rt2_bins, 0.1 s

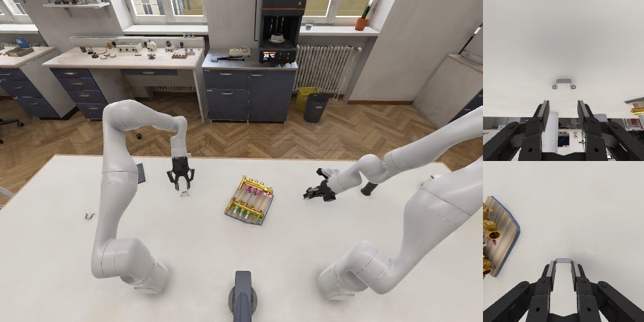R 410 -314 62, 20 42 -89, 22 -90 -37, 25. L 454 313 57, -68 -10 -73, 15 -99 0, 44. Camera -81 2 826, 68 2 -73, 3 -100 0

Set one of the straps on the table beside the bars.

0 131 135 127 134 110 146 254 128 128 128 128 128 128 123
